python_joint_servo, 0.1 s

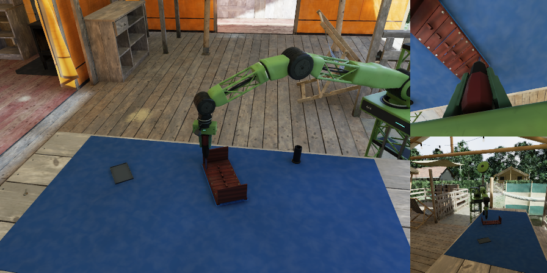R joints 9 69 44 2 66 114, 1152 -166 170, 2 2 -100, 83 -56 0, 34. Torso joints 727. Base. Camera 1643 1026 1097, -32 -77 -56, -92 40 -3
arm.servo_j([0.157, 1.209, 0.768, 0.028, 1.154, 1.996])
arm.gripper.move(0.034)
torso.move(0.727)
base.move(0.000, 0.000, 0.000)

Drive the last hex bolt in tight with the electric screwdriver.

arm.servo_j([0.157, 1.211, 0.769, 0.029, 1.149, 1.995])
arm.gripper.move(0.001)
